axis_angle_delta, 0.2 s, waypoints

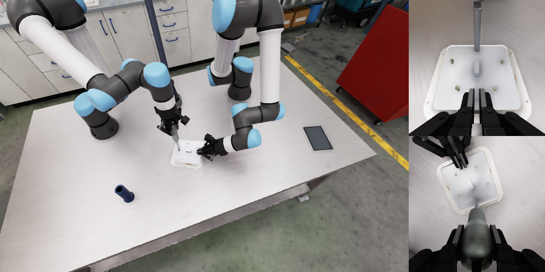R 353 -58 196, 2 1 -100, 64 -77 1, 34. L 412 44 37, -39 -73 -57, -88 48 -1, 6. Camera 871 -69 829, -56 16 -81, 33 94 -4

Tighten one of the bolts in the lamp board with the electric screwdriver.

right position: -0.1 0.0 -0.6; rotation: 0.80 -0.54 -0.26 0.1; gripper: 2.0
left position: -0.1 0.0 -0.5; rotation: 0.98 -0.20 -0.07 0.6; gripper: 0.8
